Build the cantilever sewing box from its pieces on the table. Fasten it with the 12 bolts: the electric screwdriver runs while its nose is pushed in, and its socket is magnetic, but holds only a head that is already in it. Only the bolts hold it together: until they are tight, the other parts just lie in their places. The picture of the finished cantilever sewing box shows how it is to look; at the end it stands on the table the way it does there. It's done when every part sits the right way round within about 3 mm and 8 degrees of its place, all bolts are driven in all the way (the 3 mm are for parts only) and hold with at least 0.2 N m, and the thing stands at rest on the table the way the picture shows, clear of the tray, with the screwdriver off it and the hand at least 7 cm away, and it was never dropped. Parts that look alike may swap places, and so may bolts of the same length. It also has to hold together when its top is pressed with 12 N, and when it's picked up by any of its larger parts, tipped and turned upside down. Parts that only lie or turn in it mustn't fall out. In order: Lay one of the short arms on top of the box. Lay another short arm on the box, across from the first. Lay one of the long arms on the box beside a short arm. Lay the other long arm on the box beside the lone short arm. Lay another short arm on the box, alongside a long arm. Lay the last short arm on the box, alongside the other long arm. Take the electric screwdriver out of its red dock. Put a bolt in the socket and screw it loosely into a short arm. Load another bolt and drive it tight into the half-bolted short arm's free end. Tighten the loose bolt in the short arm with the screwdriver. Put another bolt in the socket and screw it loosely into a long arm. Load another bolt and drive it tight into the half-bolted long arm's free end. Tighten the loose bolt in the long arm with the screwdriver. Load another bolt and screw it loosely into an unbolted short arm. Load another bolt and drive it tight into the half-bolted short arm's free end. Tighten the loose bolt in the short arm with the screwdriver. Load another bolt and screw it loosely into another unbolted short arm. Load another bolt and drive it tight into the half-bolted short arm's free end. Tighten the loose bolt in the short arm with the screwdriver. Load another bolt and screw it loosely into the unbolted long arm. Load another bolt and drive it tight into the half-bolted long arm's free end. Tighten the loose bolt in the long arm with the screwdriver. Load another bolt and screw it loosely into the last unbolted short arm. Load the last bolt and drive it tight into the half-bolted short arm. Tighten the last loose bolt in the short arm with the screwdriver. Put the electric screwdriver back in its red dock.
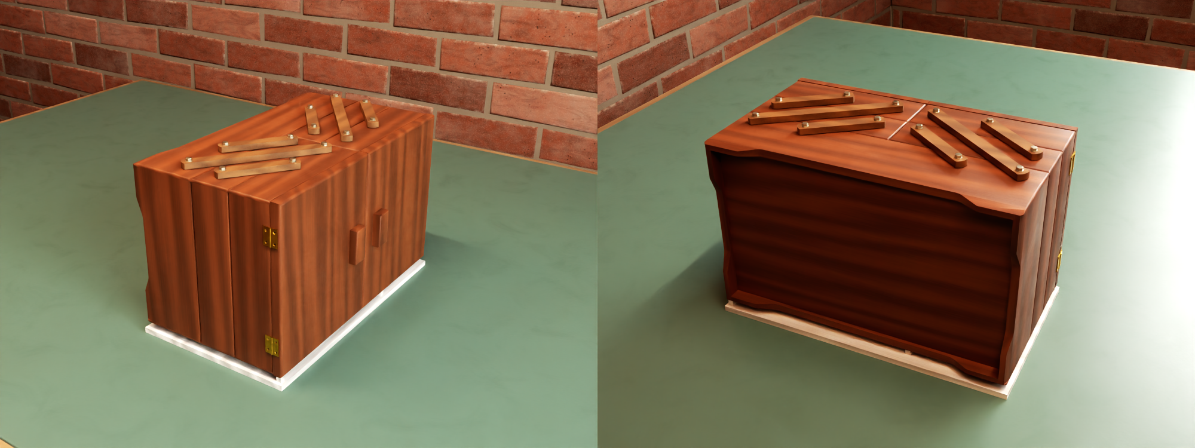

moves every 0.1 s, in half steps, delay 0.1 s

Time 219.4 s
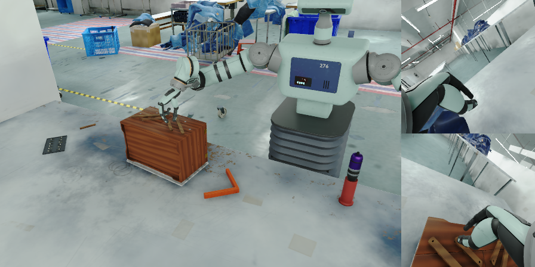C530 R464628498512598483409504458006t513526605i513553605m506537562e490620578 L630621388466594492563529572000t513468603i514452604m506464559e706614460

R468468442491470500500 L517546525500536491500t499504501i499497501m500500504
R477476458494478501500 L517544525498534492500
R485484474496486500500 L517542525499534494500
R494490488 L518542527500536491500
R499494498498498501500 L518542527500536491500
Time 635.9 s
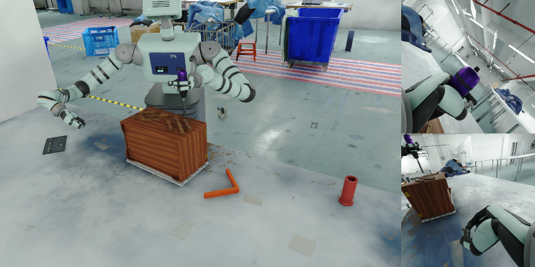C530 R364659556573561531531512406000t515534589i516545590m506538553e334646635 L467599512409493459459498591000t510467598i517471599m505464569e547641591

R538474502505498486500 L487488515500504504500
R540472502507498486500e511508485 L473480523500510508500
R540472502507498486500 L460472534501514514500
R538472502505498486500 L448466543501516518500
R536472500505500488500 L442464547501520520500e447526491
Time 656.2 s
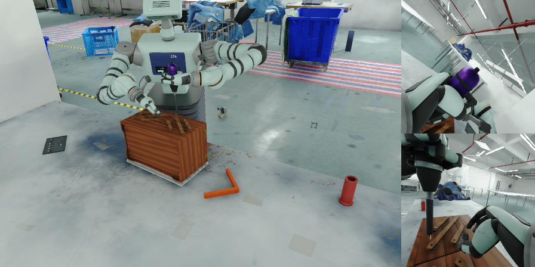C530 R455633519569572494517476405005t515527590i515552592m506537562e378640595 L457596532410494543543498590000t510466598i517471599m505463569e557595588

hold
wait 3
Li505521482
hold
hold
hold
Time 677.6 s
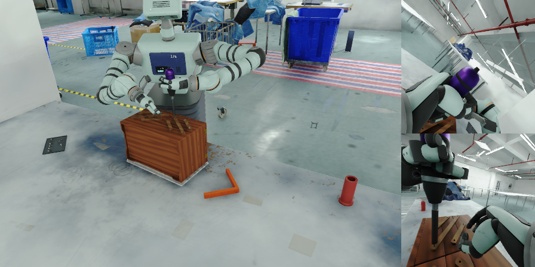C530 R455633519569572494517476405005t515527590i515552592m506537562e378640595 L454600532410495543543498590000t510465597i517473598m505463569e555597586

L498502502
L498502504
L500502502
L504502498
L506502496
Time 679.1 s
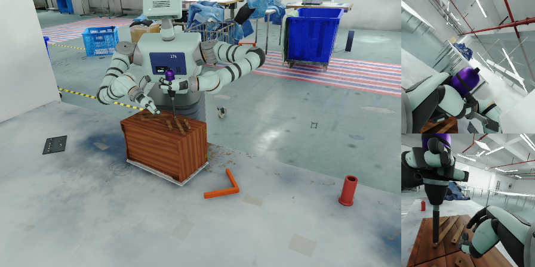C530 R455633519569572494517476405005t515527590i515552592m506537562e378640595 L454601531410496543543498590000t510465597i517472598m505463569e555597586

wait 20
Li504519485
hold
hold
hold
hold
hold
hold
hold
hold
hold
hold
hold
hold
hold
hold
Li504519484
hold
hold
L498500504
L496500508i504519485
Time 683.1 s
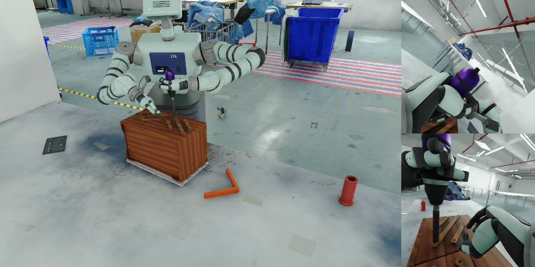C530 R455633519569572494517476405005t515527590i515552592m506537562e378640595 L454601531410496543543498590000t510465597i517473598m505463569e555597586

L497500512
L495500512
L493500510
hold
hold
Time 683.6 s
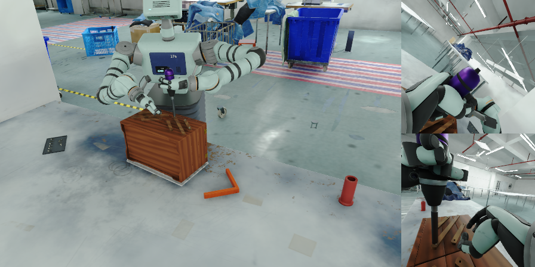C530 R455633519569572494517476405005t515527590i515552592m506537562e378640595 L453601533410497543543499590000t510465597i517472598m505463569e555598586

L502500498
L504500494
L502500496
hold
hold
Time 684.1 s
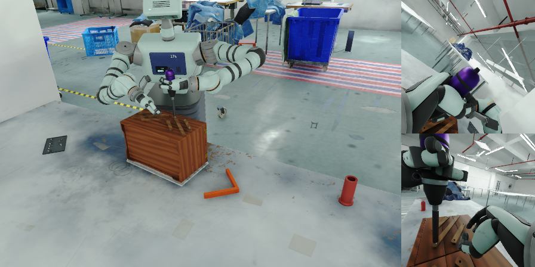C530 R455633519569572494517476405005t515527590i515552592m506537562e378640595 L454601532410496543544499590000t510465597i517472598m505463569e555597586

hold
L498500504
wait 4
Li504519484
hold
hold
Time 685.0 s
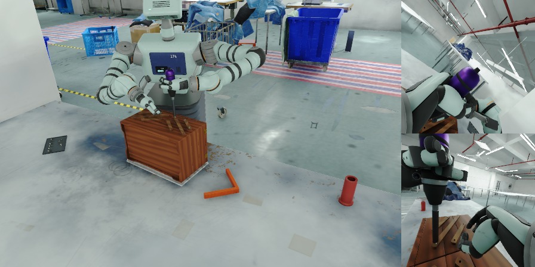C530 R455633519569572494517476405005t515527590i515552592m506537562e378640595 L454601532410496543543499590000t510465597i517473598m505463569e555597586

hold
hold
Li504519485
hold
hold
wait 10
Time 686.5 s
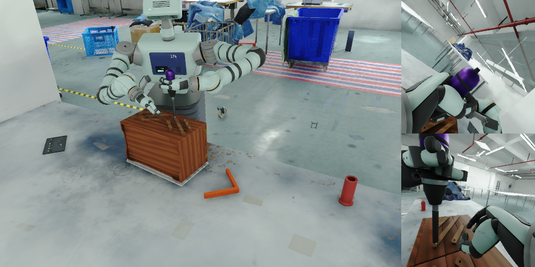C530 R455633519569572494517476405005t515527590i515552592m506537562e378640595 L454601532410496543543499590000t510465597i517472598m505463569e555597586

L498496502
L500490502
L498488502
L496490506
L494494508
L494496508i504519484
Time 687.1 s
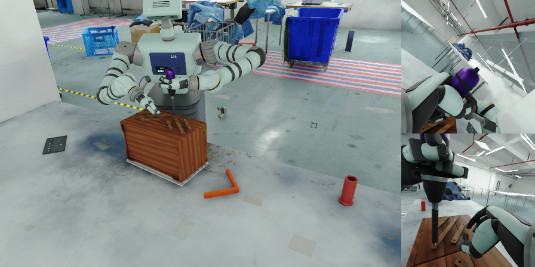C530 R455633519569572494517476405005t515527590i515552592m506537562e378640595 L454600532410495543543498590000t510465597i517472598m505463569e555597586

L494496506
L494496506
L494496506
L496498504
L498502504i504519485
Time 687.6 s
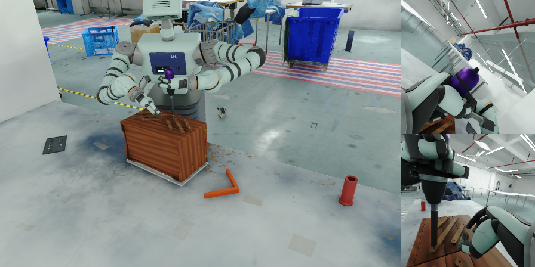C530 R455633519569572494517476405005t515527590i515552592m506537562e378640595 L453600533410494543543498590000t510465597i517473598m505463569e555597586

L498504504
L500500502
L502500498
L506498496
L508498496
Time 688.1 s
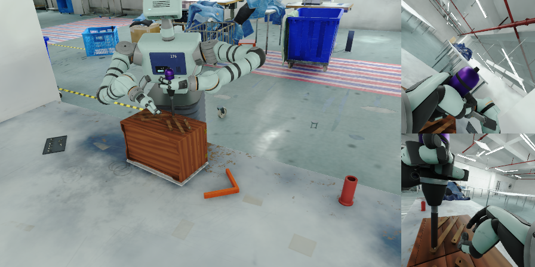C530 R455633519569572494517476405005t515527590i515552592m506537562e378640595 L454601532410495543543498590000t510465597i517472598m505463569e555598586

L506498496
hold
L498498504
L492498508
L490498509
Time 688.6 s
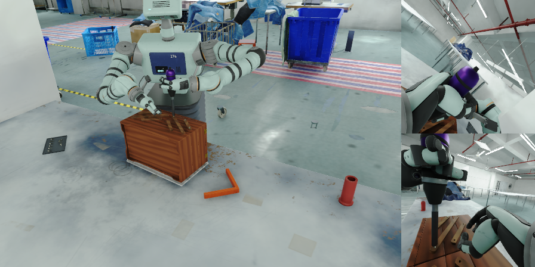C530 R455633519569572494517476405005t515527590i515552592m506537562e378640595 L454601532410495543543498590000t510465597i517472598m505463569e555598586

hold
L496498504
hold
hold
hold
hold
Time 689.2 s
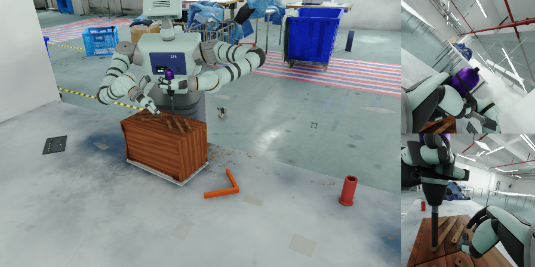C530 R455633519569572494517476405005t515527590i515552592m506537562e378640595 L453601532410495543543498590000t510465597i517472598m505463569e555597586

hold
Li504519484
hold
hold
hold
hold
Li504519485
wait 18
Li504519484
hold
hold
hold
Li504519485
hold
hold
hold
hold
hold
hold
hold
hold
hold
hold
hold
hold
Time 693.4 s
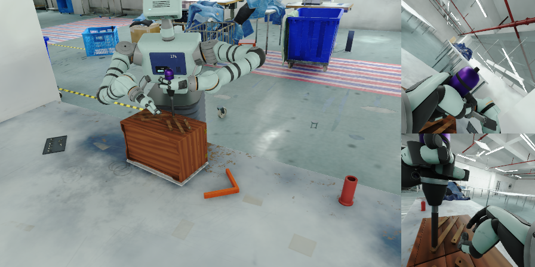C530 R455633519569572494517476405005t515527590i515552592m506537562e378640595 L453601532410495543543498590000t510465597i517472598m505463569e555597586

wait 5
Li504519484
hold
hold
hold
hold
Li504519485
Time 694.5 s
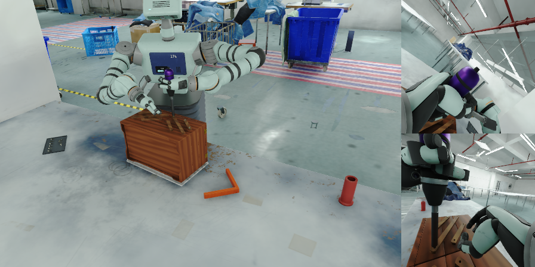C530 R455633519569572494517476405005t515527590i515552592m506537562e378640595 L453601532410495543543498590000t510465597i517472598m505463569e555597586

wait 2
L500494502
L500490502
hold
L500492502
L500494500
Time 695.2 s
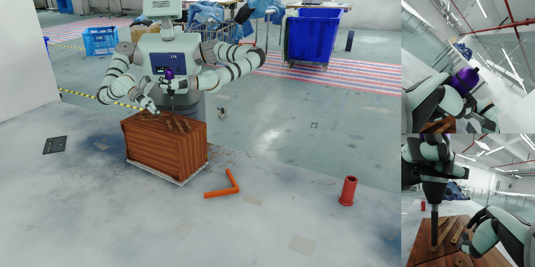C530 R455633519569572494517476405005t515527590i515552592m506537562e378640595 L454600532410495543543498590000t510465597i517472598m505463569e555597586

L500496500
L498498500
L498500502
L498502504
L498502504
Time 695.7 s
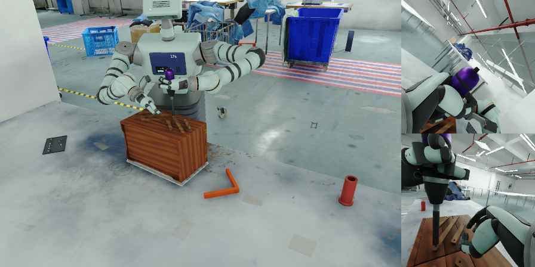C530 R455633519569572494517476405005t515527590i515552592m506537562e378640595 L454601532410494543543498590000t510465597i517472598m505463569e555598586

L502504500
L506502496
L506500494
L506500496
L506500498
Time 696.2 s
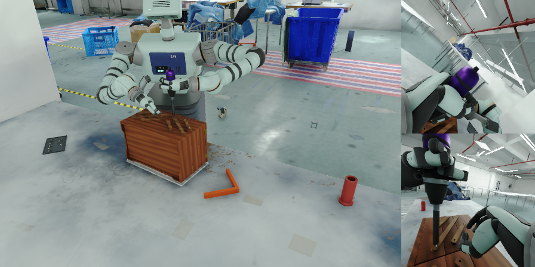C530 R455633519569572494517476405005t515527590i515552592m506537562e378640595 L455601531410495543543498590000t510465597i517472598m505463569e555597586

hold
L496500504i504519484
L490500509
L492502508
hold
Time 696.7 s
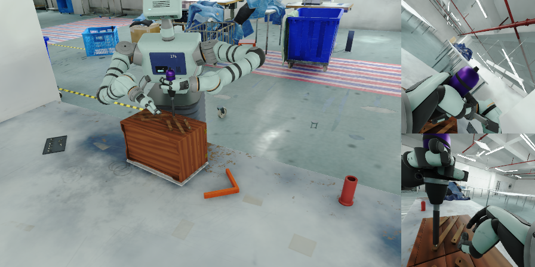C530 R455633519569572494517476405005t515527590i515552592m506537562e378640595 L454601531410495543543498590000t510465597i517472598m505463569e555598586

hold
Li504519485
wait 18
Li504519484
hold
hold
hold
hold
Li504519485
hold
hold
hold
hold
hold
hold
hold
hold
hold
hold
hold
hold
hold
hold
hold
hold
L498496502
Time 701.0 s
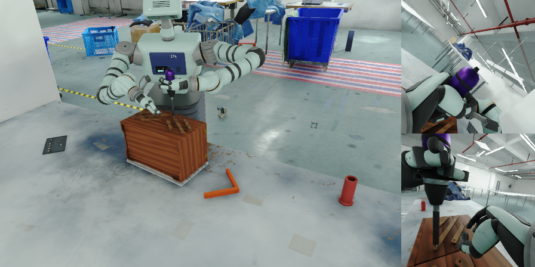C530 R455633519569572494517476405005t515527590i515552592m506537562e378640595 L454601531410495543543498590000t510465597i517472598m505463569e555598586

L498490502
L500490502i504519484
L500490504
L500494508
hold
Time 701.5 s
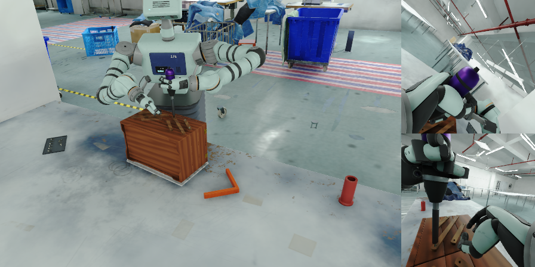C530 R455633519569572494517476405005t515527590i515552592m506537562e378640595 L454600532410495543543498590000t510465597i517472598m505463569e555597586

hold
L496500504i504519485
L496502504
L498502504
L502502502
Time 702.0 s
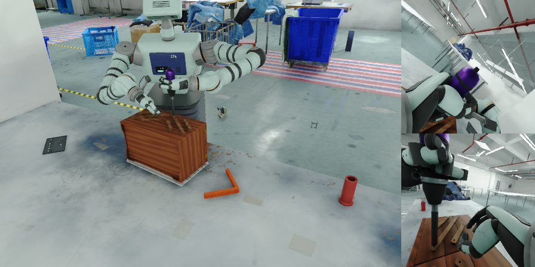C530 R455633519569572494517476405005t515527590i515552592m506537562e378640595 L454601532410494543543498590000t510465597i517472598m505463569e555598586

L506500498
L506500494
L506500494
L504500498
hold
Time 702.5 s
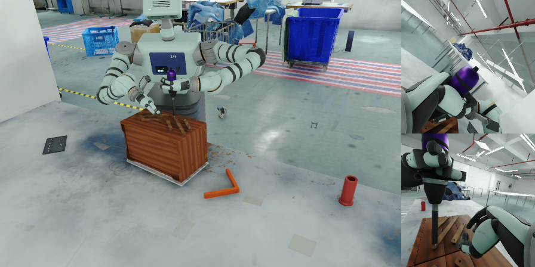C530 R455633519569572494517476405005t515527590i515552592m506537562e378640595 L456601531410495543543498590000t510465597i517472598m505463569e555597586

L498498504
L493498510
L493500510
hold
hold
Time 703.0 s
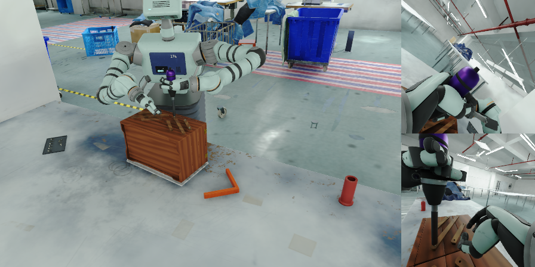C530 R455633519569572494517476405005t515527590i515552592m506537562e378640595 L455601532410495543543498590000t510465597i517472598m505463569e556598586

hold
hold
hold
hold
hold
hold
Li504519484
hold
hold
hold
Li504519485
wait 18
Li504519484
hold
L498496502
L498492502
L498488502
Li504519485
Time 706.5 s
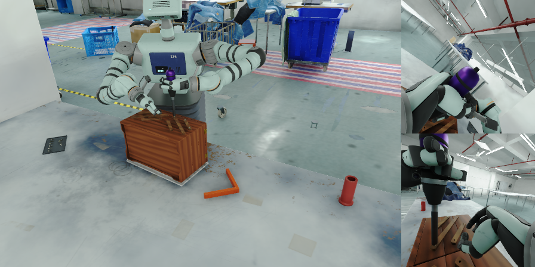C530 R455633519569572494517476404005t515527590i515552592m506537562e378640595 L455601531410495543543498590000t510465597i517472598m505463569e555597586

L498494504
L498498504
L498500502
L500502502
L500502502
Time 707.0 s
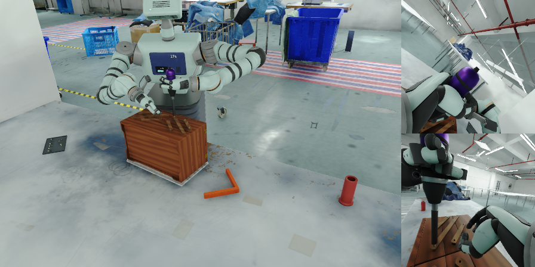C530 R455633519569572494517476405005t515527590i515552592m506537562e378640595 L455601531410494543543498590000t510465597i517472598m505463569e555598586

L502498502
L504498500
L506498496
L506498496
hold
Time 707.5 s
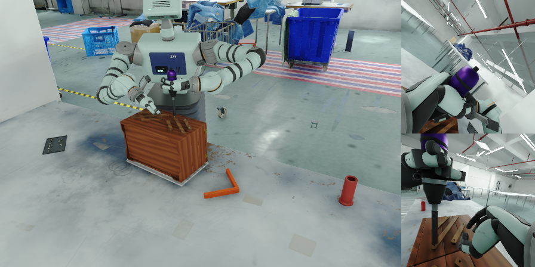C530 R455633519569572494517476405005t515527590i515552592m506537562e378640595 L456601531410494543543498590000t510465597i517472598m505463569e555597586

L498500502i504520484
L494500506
L493500510
hold
hold
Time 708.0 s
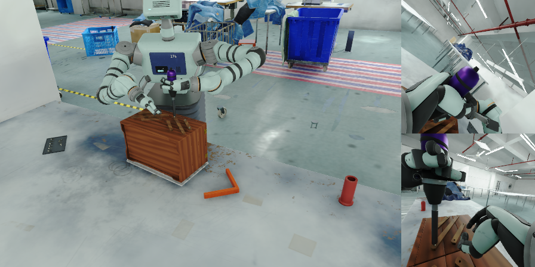C530 R455633519569572494517476405005t515527590i515552592m506537562e378640595 L455601531410495543543498590000t510465597i517472598m505463569e556598586

L498498502
hold
hold
hold
hold
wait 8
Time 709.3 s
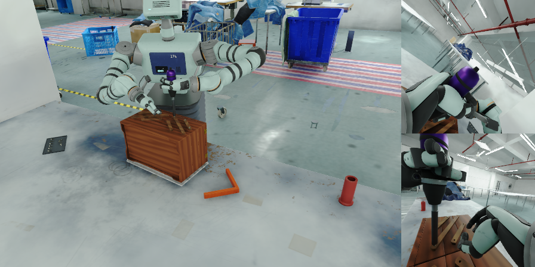C530 R455633519569572494517476405005t515527590i515552592m506537562e378640595 L455601531410495543543498590000t510465597i517472598m505463569e555597586

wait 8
Li504519484
hold
hold
hold
hold
hold
Li504519485
hold
hold
hold
hold
hold
L498500504
L498502504
L498504502
L498504502
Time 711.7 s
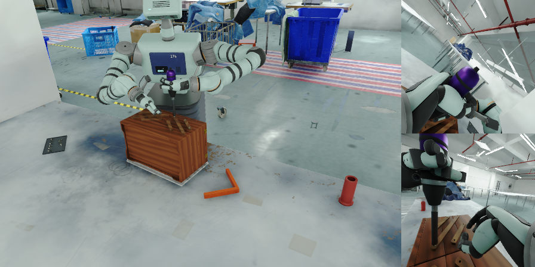C530 R455633519569572494517476405005t515527590i515552592m506537562e378640595 L455602532410495543543498590000t510465597i517472598m505463569e555598586

L498504502
hold
hold
hold
hold
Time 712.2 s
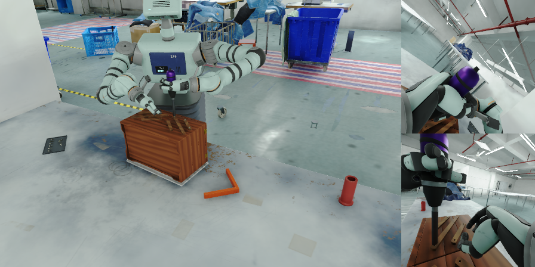C530 R455633519569572494517476405005t515527590i515552592m506537562e378640595 L455602532410496543543498590000t510465597i517472598m505463569e555598586

hold
hold
hold
hold
hold
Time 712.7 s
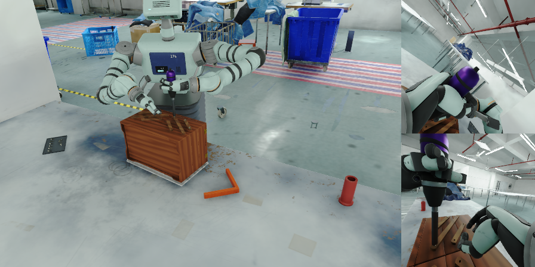C530 R455633519569572494517476405005t515527590i515552592m506537562e378640595 L455602532410496543543498590000t510465597i517472598m505463569e555598586

hold
hold
Li504519484
hold
hold
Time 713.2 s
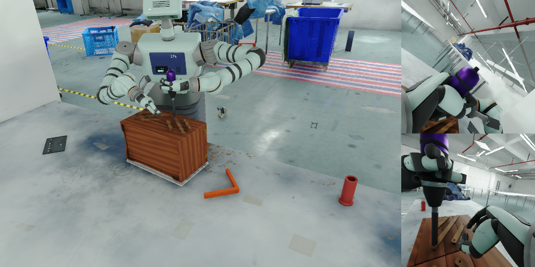C530 R455633519569572494517476405005t515527590i515552592m506537562e378640595 L455602532410496543543498590000t510465597i517472598m505463569e555598586

hold
hold
Li504519485
hold
hold
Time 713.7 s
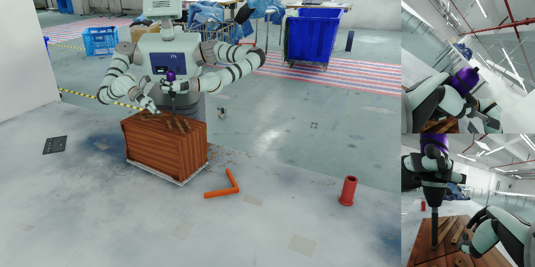C530 R455633519569572494517476405005t515527590i515552592m506537562e378640595 L455602532410496543543498590000t510465597i517472598m505463569e555598586

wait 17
Li504519484
hold
hold
hold
hold
Li504519485
hold
hold
hold
hold
hold
hold
hold
hold
hold
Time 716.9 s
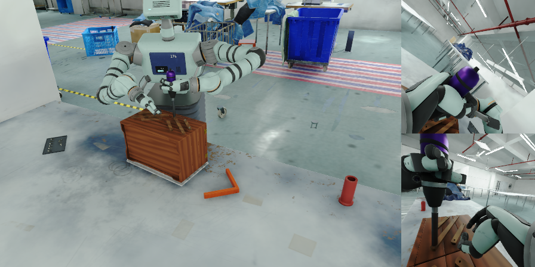C530 R455633519569572494517476405005t515527590i515552592m506537562e378640595 L455602532410495543543498590000t510465597i517472598m505463569e555598586

hold
hold
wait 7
R498496502
R490490505500500502500i500499500 L500496502i504519484
R476482509500500504500 L500492502
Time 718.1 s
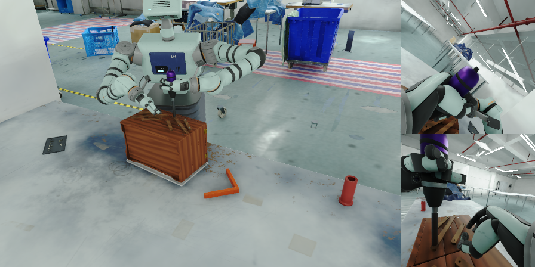C530 R454632519568573494517476405005t515527590i515552592m506537562e378639595 L455602531410495543543498590000t510465597i517472598m505463569e555598586

R453478519500498508500 L498486502
R431478528501496510500 L496478504
R412488537501496512500 L496474506
R402500541501496512500 L496482506i504519485
R400510541501496512500e432508538 L498488504
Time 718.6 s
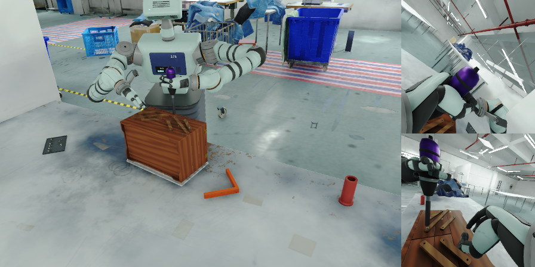C530 R434630526561579495522478405005t515527590i515551592m506537562e362638600 L455598532410495543543498590000t510465597i517472598m505463569e556596586

R402516543503496514500
R404524543503496514500
R404530541503496514500
R404530539503496514500
R404528539503496514500e453504555
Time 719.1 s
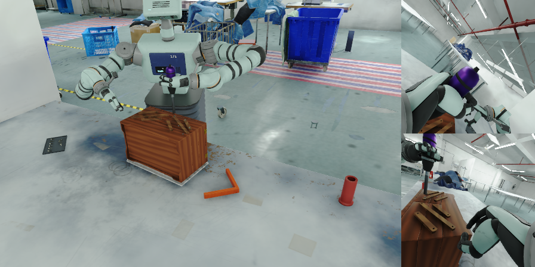C530 R407637537551586498527482405005t515527590i515551592m506537562e343639615 L455598531410494543543498590000t510465597i517472598m505463569e556596586

R404528539501496514500
R408532537501496514500
R410536537503496514500
R412536539503496514500 Li504520484
R412534541503496514500e473504554
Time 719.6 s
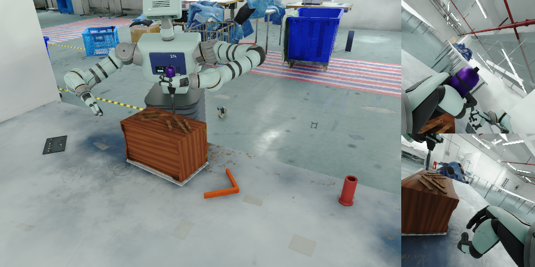C530 R382647547540592500532486406005t515527590i515551592m506537562e332639632 L455598531410495543543498590000t510465597i517472598m505463569e555596586

R410534539503496514500
R410534539501496514500
R412534539501496514500
R414538539503496514500
R414540539503496514500e494506540
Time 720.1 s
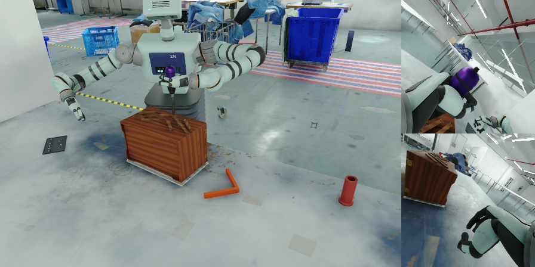C530 R357657557528596502537491407005t515527590i515551592m506537562e326639647 L455598531410495543543498590000t510465597i517472598m505463569e555596586

R412542539501498514500
R412544537501498514500
R414544535503496514500
R414546535503496516500
R420550534501498516500
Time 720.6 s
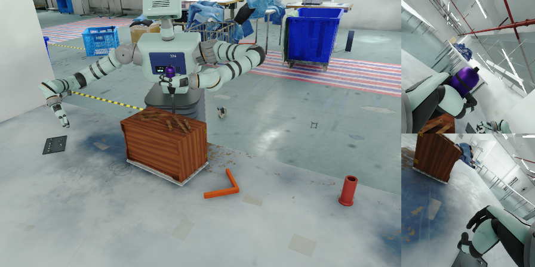C530 R332670567516599504541497409005t515527590i515551592m506537562e325641657 L455598531410495543543498590000t510465597i517472598m505463569e555596586

R426552532501498514500e509520510
R439552525501498512500
R457548520501498510500
R475536513
R490522507500500504500
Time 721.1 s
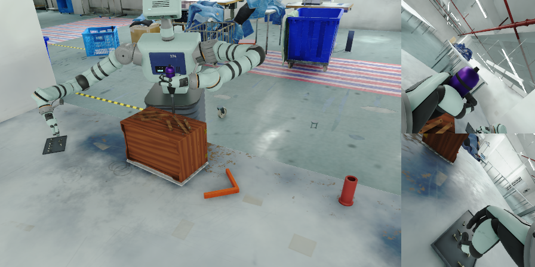C530 R316684573507600504542501409005t515527590i515551592m506537562e327646659 L455598531410495543543498590000t510465597i517472598m505463569e555596586

R500508502
hold
R502496502
hold
hold
hold
hold
hold
hold
hold
Li504519484
hold
hold
hold
hold
Li504519485
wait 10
Li504520484
hold
hold
hold
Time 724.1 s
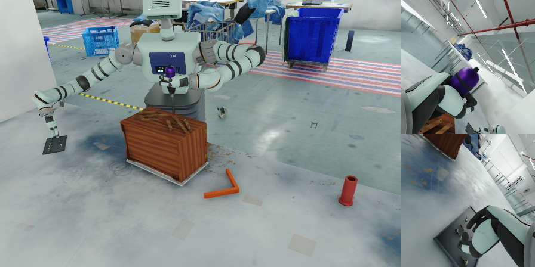C530 R316685573506600504542501409005t515527590i515551592m506537562e328646660 L455598531410495543543498590000t510465597i517472598m505463569e555596586

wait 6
R504498502500498500500
R508504504500496500500
R512510505500494500500i500499500
R514516505500492500500t500504498i501496498m500500499
R512518505500494502500t500508496i501492496m500500497
R508514506t501512494i502489494
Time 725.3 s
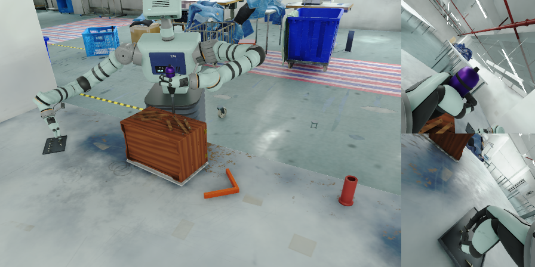C530 R318689574506600505547502412002t515529590i516549591m506537562e329648660 L455598531410495543543498590000t510465597i517472598m505463569e555596586

R502506506t499499502i499502502m499500501
R498500508t499495503
R497498510
R495500512i499505502m500500501
R495498512t500498500
